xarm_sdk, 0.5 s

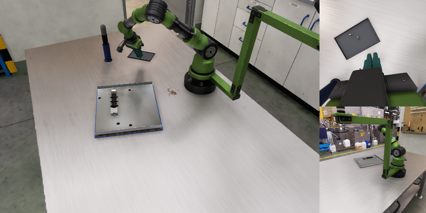R 204 -332 58, -38 -17 -91, -44 90 2, 6. Camera 634 802 752, -33 -66 -67, -90 44 0
arm.set_servo_cartesian([203.6, -331.5, 58.2, 178.9, -24.3, -153.1])
arm.set_gripper_position(56)

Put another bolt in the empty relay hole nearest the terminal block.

arm.set_servo_cartesian([272.8, -274.8, 74.2, 179.1, -8.1, -120.2])
arm.set_gripper_position(48)
